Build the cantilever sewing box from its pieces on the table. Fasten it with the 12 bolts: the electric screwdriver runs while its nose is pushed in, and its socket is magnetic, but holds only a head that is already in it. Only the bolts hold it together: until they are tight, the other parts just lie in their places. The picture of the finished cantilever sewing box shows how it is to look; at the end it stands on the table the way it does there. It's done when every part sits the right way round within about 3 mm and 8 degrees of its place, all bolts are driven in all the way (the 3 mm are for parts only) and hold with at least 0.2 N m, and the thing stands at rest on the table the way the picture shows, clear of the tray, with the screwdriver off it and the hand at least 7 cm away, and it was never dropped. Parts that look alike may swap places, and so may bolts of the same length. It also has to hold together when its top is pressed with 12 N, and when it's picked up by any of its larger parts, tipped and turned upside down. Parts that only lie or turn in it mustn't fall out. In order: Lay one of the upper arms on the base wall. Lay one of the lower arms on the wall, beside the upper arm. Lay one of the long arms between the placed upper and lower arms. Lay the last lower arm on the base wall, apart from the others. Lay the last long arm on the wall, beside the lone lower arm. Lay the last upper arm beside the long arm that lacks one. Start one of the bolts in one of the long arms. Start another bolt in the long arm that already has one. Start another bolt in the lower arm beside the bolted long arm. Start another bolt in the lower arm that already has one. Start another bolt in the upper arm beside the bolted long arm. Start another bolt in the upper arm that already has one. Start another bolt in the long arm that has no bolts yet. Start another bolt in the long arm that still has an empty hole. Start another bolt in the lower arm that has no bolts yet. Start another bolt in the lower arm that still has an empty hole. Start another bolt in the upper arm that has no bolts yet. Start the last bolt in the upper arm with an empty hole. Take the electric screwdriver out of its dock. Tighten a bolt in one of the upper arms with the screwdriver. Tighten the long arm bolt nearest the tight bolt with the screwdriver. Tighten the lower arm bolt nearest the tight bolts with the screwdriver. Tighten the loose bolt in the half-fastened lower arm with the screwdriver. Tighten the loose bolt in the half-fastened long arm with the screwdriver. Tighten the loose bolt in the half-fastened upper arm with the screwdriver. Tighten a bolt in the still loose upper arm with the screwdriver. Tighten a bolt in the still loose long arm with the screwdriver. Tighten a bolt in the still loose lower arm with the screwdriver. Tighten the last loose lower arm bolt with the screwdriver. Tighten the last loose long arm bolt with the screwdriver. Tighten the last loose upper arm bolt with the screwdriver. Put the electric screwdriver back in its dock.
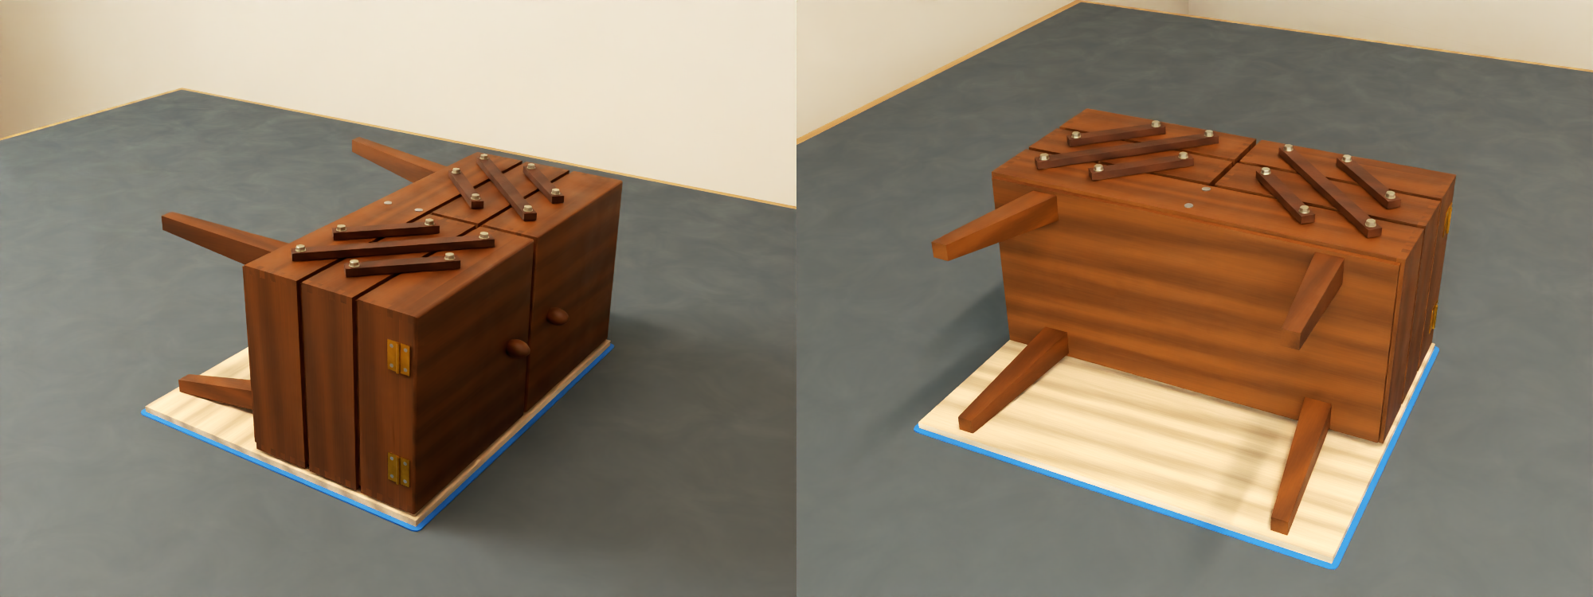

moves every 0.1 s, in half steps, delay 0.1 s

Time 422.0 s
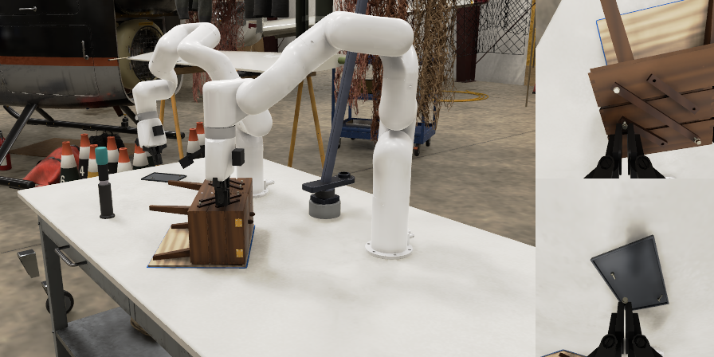C516 R395644811520595476568504573002e442534754 L472619609500600500524500597006e572521623

hold
L497500503
L497502500
L500502497
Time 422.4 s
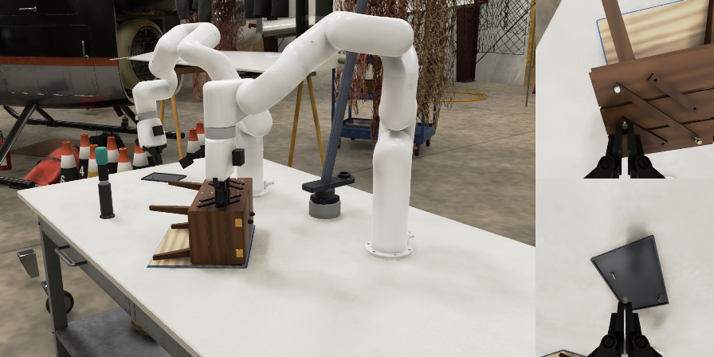C516 R395644811520595476568504573002e442534754 L472619609500600500524500597006e572521623

L503502497
L504502501
L502502501498500499500
L499504502
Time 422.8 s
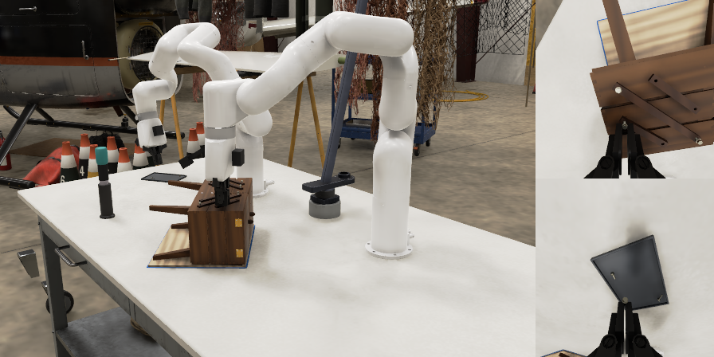C516 R395644811520595476568504573002e442534754 L472619609500600500524500597006e572521623

hold
hold
L500504500
hold
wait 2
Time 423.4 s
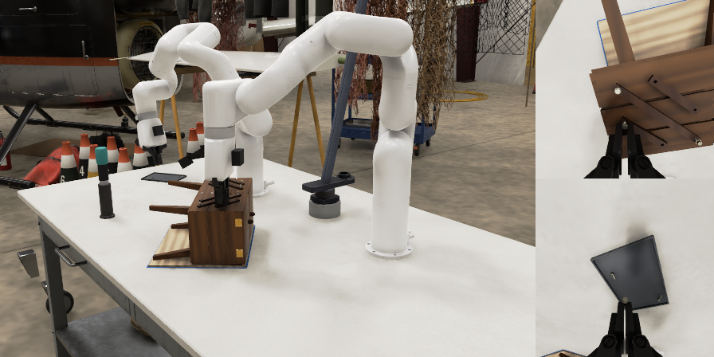C516 R395644811520595476568504573002e442534754 L472619609500600500524500597006e571521623

L500502500
hold
L503502500
hold
L504502501
L500502503
L497502503
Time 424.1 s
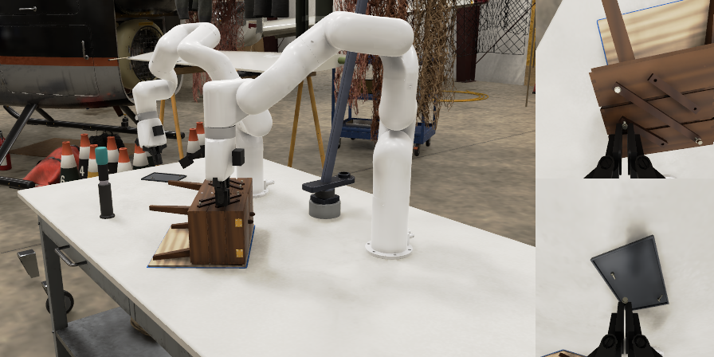C516 R395644811520595476568504573002e442534754 L472618609500600500524500597006e572521623

L496502502
L498502499
hold
L504500495
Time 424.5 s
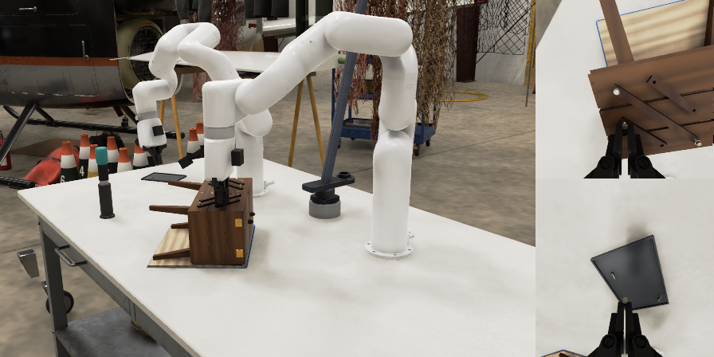C516 R395644811520595476568504573002e442534754 L472619610500600500524500597006e571521623

L505500497
L504500498
L503500500
L500500500
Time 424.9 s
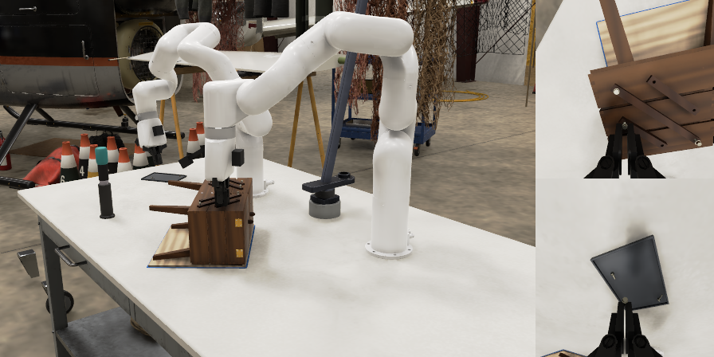C516 R395644811520595476568504573002e442534754 L472619610499600500524500597006e572521623

L498500499
L500500497
L503500497
L503502497
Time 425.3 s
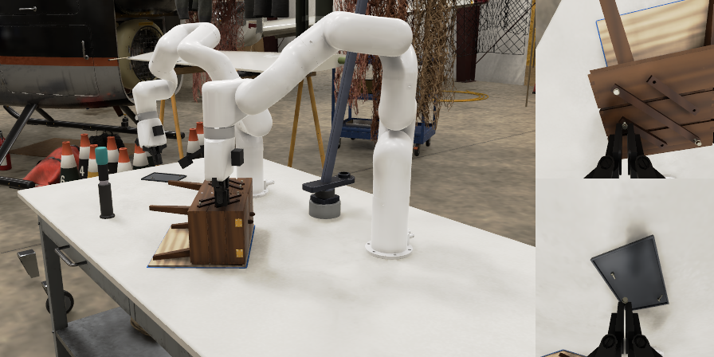C516 R395644811520595476568504573002e442534754 L472619610500600500525500597006e571521623

L504502498
hold
L504504498
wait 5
L503504497498514499500
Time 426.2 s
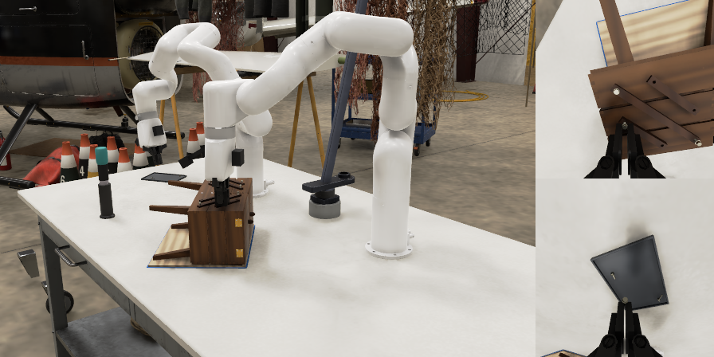C516 R395644811520595476568504573002e442534754 L472619610499600500524500597006e572521623

L501504496498538499500
L498504493498564499500
L496506492500588500500
L494506492500606500500
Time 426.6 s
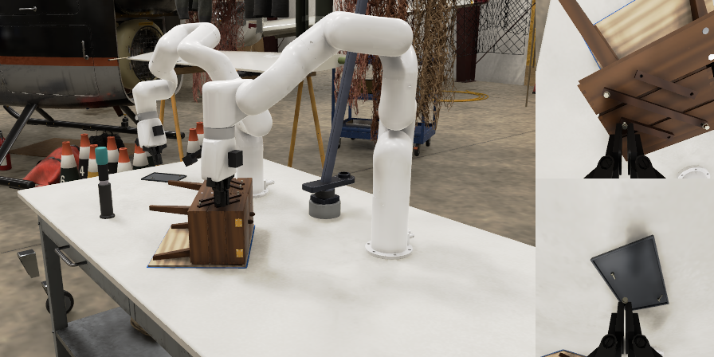C516 R395644811520595476568504573002e442534754 L472619609500600500555500583006e571521623

L491506492498612499500
L488504496497614500500
L488504498499616502500
L489504501499616502500
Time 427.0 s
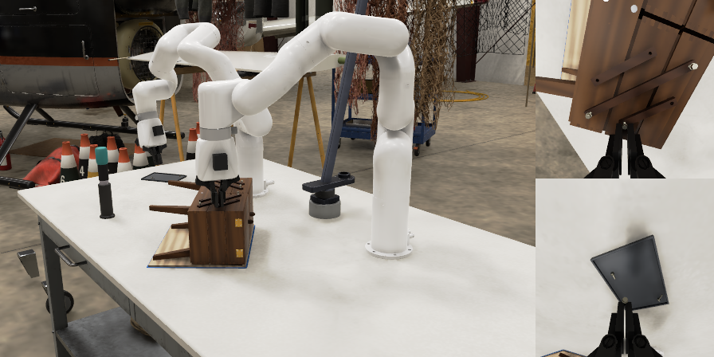C516 R395644811520595476568504573002e442534754 L469619607500600500598500517006e569521624

L487506503499618502500
L489506507500618500500
L490506510500618500500
L493504512500616500500
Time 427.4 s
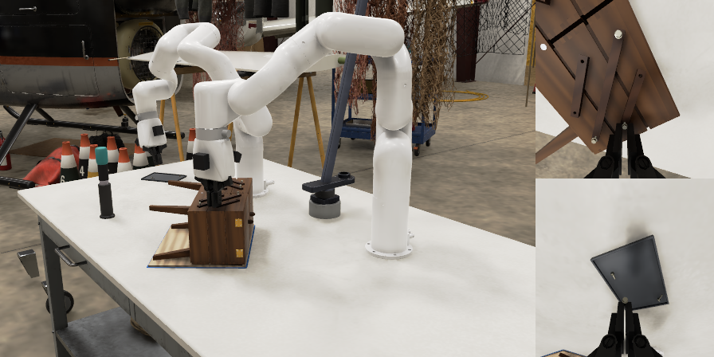C516 R395644811520595476568504573002e442534754 L467619608500600500578500438006e566521624

L496504512500616500500
L497504513500616500500
L501504514500614500500
L504504514503616500500
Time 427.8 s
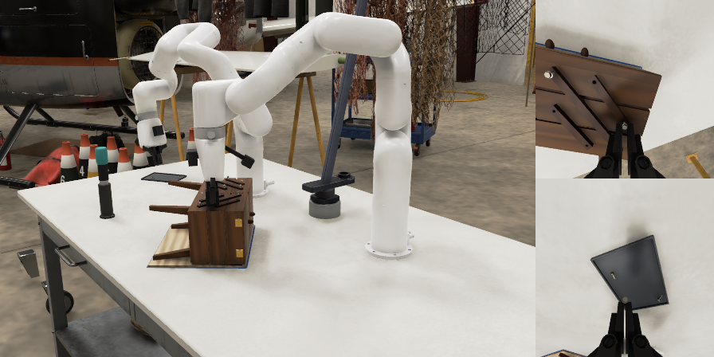C516 R395644811520595476568504573002e442534754 L466619610499600499507499400006e565522625

L507504513501618498500
L508504512501618498500
L511504509501616498500
L512504507501614498500
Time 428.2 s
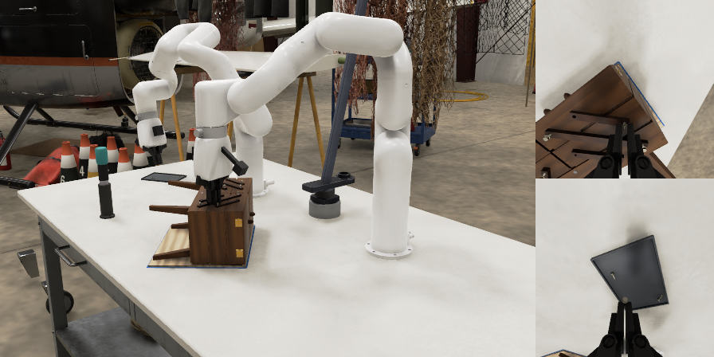C516 R395644811520595476568505573002e442534754 L467619613499600500430499429006e567521625

L515504504498614499500
L514504501498616499500
L516504500500614497500
L513504497500594497500
